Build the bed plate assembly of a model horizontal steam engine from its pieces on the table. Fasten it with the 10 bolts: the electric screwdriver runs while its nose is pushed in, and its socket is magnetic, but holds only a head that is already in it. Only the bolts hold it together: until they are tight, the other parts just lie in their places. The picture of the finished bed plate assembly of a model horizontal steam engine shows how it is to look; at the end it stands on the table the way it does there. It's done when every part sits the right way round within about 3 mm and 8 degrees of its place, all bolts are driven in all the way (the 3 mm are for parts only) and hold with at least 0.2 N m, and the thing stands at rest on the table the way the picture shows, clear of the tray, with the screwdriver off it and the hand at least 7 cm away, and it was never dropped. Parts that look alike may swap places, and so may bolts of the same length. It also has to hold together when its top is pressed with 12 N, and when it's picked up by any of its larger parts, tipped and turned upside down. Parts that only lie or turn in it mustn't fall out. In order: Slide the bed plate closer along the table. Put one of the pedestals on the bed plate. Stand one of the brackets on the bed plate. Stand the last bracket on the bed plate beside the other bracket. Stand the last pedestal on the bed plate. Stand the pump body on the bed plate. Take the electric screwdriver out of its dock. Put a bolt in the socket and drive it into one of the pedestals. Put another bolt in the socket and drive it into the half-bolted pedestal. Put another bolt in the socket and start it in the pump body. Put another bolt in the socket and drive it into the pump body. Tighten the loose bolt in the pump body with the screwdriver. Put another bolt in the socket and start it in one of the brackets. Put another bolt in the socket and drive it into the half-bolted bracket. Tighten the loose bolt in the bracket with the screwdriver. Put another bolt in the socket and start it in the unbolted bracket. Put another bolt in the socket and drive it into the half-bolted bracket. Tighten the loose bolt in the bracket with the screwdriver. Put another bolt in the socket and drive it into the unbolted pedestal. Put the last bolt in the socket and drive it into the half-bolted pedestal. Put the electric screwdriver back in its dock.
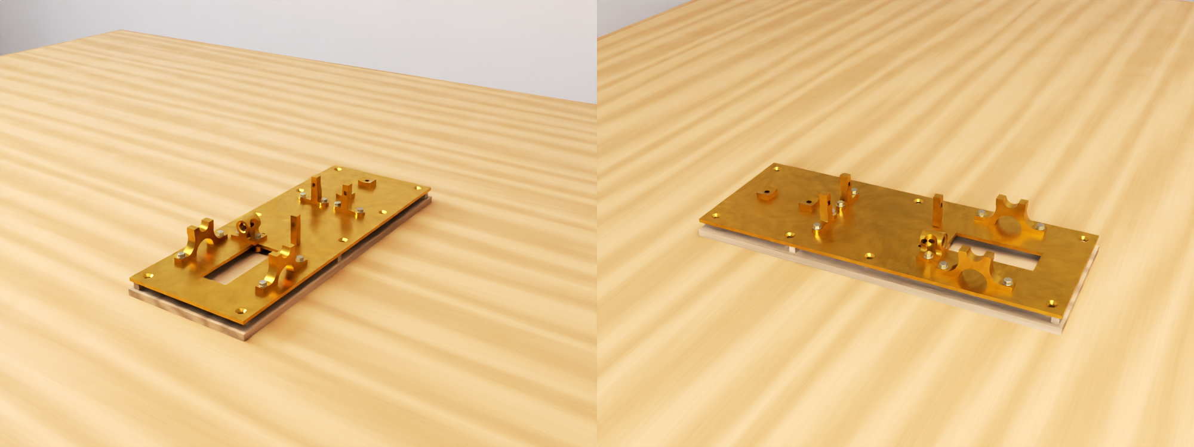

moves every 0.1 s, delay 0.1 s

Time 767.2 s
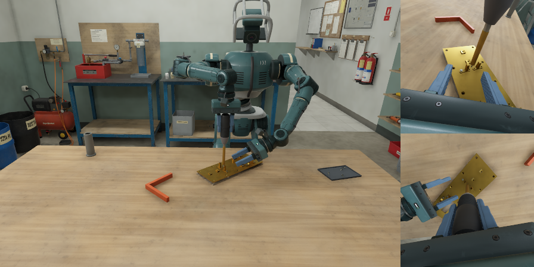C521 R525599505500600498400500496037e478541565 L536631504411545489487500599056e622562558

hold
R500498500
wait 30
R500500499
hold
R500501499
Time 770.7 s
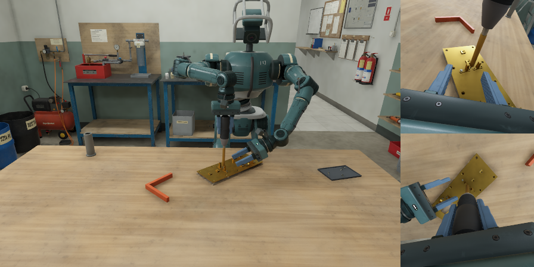C521 R525600504500600498400500496037e478542565 L536630504411545489487500599056e622562558

R500501500
R500502500
R500502501
R500502501
R500502500
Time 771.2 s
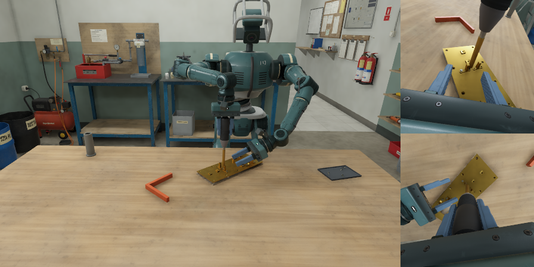C521 R525601504500600498400500496037e478542565 L536630504411545489487500599056e622562558

hold
hold
hold
hold
hold
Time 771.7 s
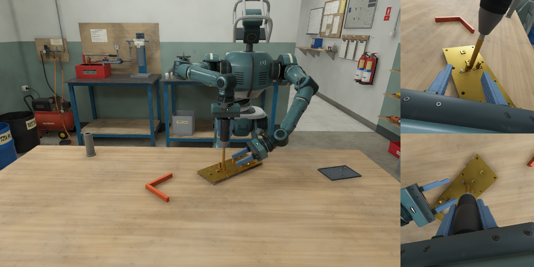C521 R525602504500600498400500496037e478543565 L536630504411545489487500599056e622562558

hold
hold
hold
hold
hold
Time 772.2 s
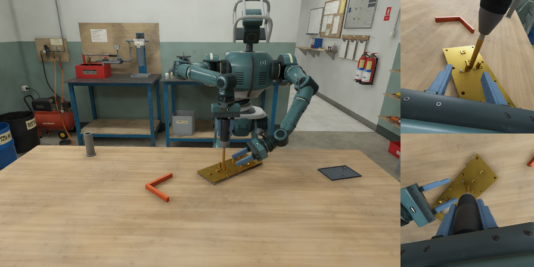C521 R525602504500600498400500496037e478543565 L536630504411545489487500599056e622562558

hold
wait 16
R500500500
hold
R501501500
R501501500
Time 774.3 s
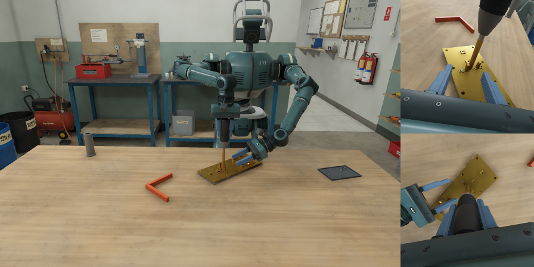C521 R525602504500600498400500496037e478543565 L536630504411545489487500599056e622562558

hold
hold
hold
hold
hold
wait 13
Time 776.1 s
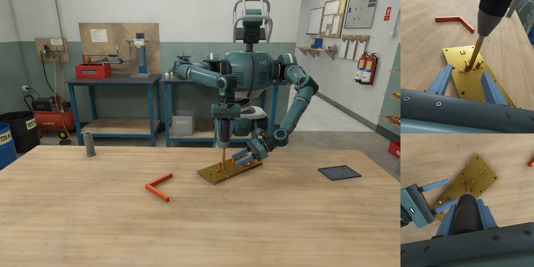C521 R525602504500600498400500496037e478543565 L536630504411545489487500599056e622562558

hold
hold
hold
hold
hold
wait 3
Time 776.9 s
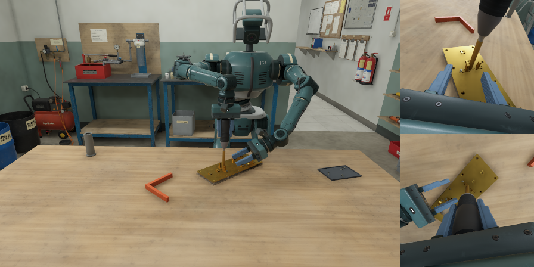C521 R525602504500600498400500496037e478543565 L536630504411545489487500599056e622562558

hold
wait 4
R500501500
R500504500
R501506501
R501507501
